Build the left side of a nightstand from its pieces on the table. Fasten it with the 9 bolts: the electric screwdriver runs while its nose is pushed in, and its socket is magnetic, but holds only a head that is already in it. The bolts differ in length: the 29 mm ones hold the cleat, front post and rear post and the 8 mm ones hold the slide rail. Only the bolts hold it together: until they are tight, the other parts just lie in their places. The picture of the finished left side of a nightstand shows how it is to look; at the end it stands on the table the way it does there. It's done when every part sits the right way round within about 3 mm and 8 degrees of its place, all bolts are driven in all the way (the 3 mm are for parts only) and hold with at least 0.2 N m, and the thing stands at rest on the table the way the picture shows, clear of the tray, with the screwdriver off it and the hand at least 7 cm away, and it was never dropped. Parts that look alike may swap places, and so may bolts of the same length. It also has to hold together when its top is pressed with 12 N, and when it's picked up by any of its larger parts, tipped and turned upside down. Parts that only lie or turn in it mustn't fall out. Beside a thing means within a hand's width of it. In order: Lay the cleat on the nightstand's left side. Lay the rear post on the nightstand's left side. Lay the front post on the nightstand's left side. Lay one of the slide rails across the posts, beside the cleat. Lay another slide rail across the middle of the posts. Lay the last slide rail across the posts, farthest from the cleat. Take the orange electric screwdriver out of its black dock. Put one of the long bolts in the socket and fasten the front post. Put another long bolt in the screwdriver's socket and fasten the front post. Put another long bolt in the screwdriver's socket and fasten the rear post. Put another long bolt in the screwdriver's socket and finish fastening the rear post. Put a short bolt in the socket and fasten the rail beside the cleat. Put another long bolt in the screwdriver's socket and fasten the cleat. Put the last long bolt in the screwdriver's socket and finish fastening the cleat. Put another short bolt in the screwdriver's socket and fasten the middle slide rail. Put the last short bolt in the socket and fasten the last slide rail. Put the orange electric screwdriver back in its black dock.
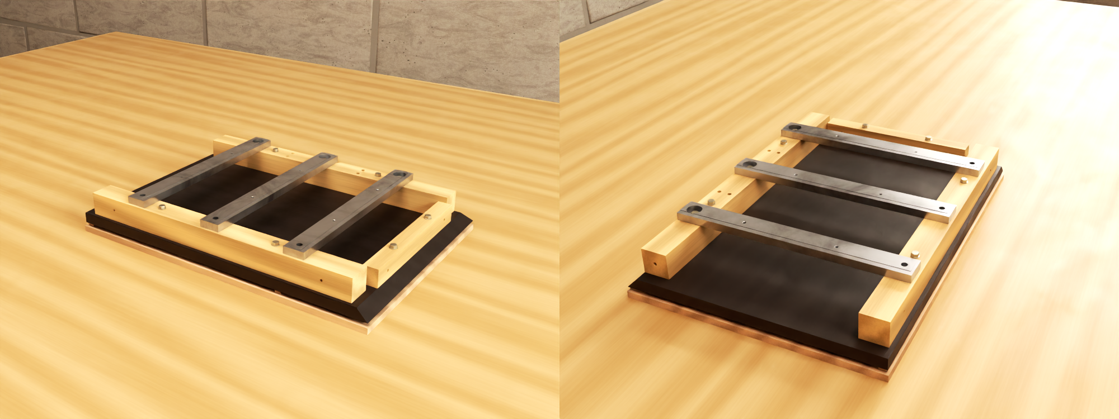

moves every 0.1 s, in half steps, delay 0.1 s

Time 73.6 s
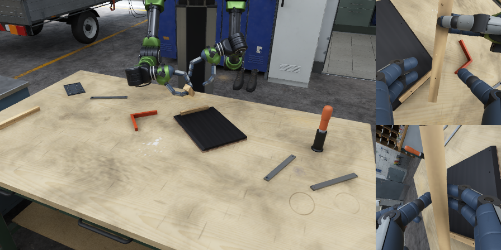C533 R497644547585543469448575460016t500485645i512518646m488518646e449641643 L508642567448575460415458532048t500532644i512466646m488466646e560654656

L476536482t500484496i500516497m500515497
L476536482t500490499i500511499m500511499
L477532486497500497500t500512505i500493503m500492503
L482526487
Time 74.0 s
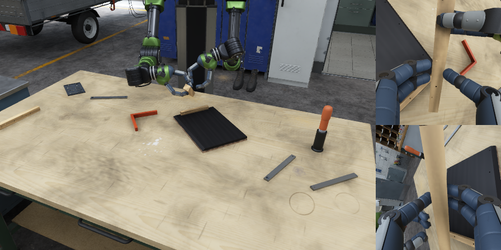C533 R497644547585543469448575460016t500485645i512518646m488518646e449641643 L504648564449576460414460533014t500514641i512483643m488483644e559654656

L486522492
L490516493
L493510496t500502500
hold
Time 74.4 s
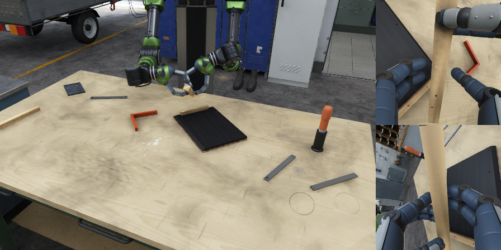C533 R497644547585543469448575460016t500485645i512518646m488518646e449641643 L502652562450576459414461533039t500529646i512472647m488472647e558654656

hold
hold
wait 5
Lt500496500i500504500m500505500
Lt500495500i500505500
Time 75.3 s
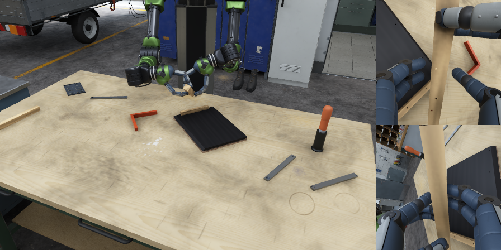C533 R497644547585543469448575460016t500485645i512518646m488518646e449641643 L502652562450576459414461533039t500529645i512473647m488472647e558654656

Lt500495500i500505500m500506500
Lt500495500i500505500m500506500
Lt500495500i500505500m500506500
Lt500495500i500505500m500506500
